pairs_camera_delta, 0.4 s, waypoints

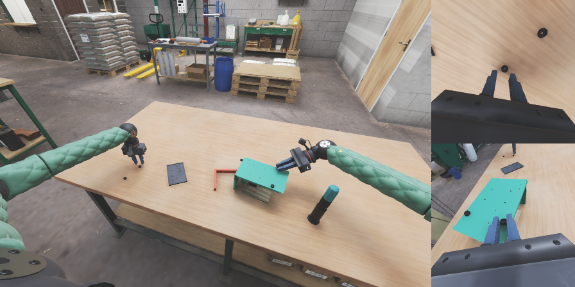R 300 111 840, -87 40 29, -3 -63 78, 15. L -434 104 1016, 0 78 62, -100 1 -1, 26. Base. Camera 754, 0 -78 -63

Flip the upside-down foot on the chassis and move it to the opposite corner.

R: position x=-1 y=+2 z=+2 grip=+11 | L: position x=+0 y=+0 z=+0 | base forward=+0 left=+0 turn_left=+0.0
